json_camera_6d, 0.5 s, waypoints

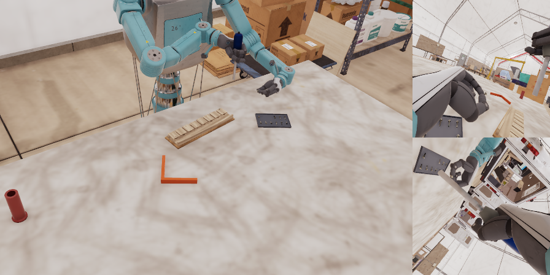R 142 -314 1577, 29 67 -68, 95 -13 28, 0, tips 37 64 102, 19 34 73, 6 33 72. L 223 -191 1717, -90 41 -15, -28 -29 91, 0, tips 18 -39 106, 19 -52 107, 7 -44 70. Base. Camera 1060, 6 -77 -64
{"right": {"position": [0.142, -0.314, 1.577], "rotation": [-0.101, 0.730, 0.676, 0.950, -0.130, 0.283], "gripper": 0.000, "thumb": [0.037, 0.064, 0.102], "index": [0.019, 0.034, 0.073], "middle": [0.006, 0.033, 0.072]}, "left": {"position": [0.223, -0.191, 1.717], "rotation": [-0.330, -0.864, -0.380, -0.284, -0.293, 0.913], "gripper": 0.000, "thumb": [0.018, -0.039, 0.106], "index": [0.019, -0.052, 0.107], "middle": [0.007, -0.044, 0.070]}, "base": [0.000, 0.000, 0.000]}

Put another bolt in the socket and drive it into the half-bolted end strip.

{"right": {"position": [0.180, -0.355, 1.575], "rotation": [-0.100, 0.727, 0.679, 0.936, -0.163, 0.312], "gripper": 0.000, "thumb": [0.035, 0.066, 0.102], "index": [0.022, 0.047, 0.056], "middle": [0.006, 0.043, 0.056]}, "left": {"position": [0.180, -0.207, 1.726], "rotation": [0.180, -0.850, -0.494, -0.629, -0.486, 0.607], "gripper": 0.000, "thumb": [0.018, -0.040, 0.106], "index": [0.019, -0.050, 0.106], "middle": [0.007, -0.044, 0.069]}, "base": [0.000, 0.000, 0.000]}
